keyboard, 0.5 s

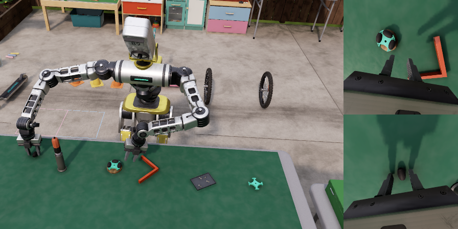R -693 1264 1211, 0 100 0, 100 0 5, 42. L -157 1202 1133, -32 95 -2, 93 32 17, 35. Base. Camera 1286, 3 62 78, 100 -5 0

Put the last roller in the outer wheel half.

R> f1 L> d103 f3 s10 i6 q20 l3 x1
